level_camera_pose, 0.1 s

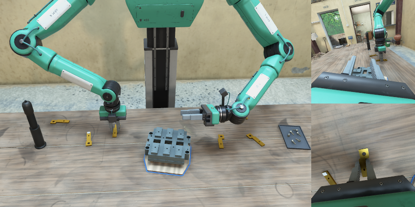R -184 852 954, 0 100 0, 100 0 3, 17. L 110 681 845, -100 0 -5, -5 35 94, 42. Camera 864, 0 60 80, 100 0 0
R454713488500600500600500503017 L527670461400500495495535594042

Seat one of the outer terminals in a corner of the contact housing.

R454713487500600500600500504000 L527670461400500496496533594042
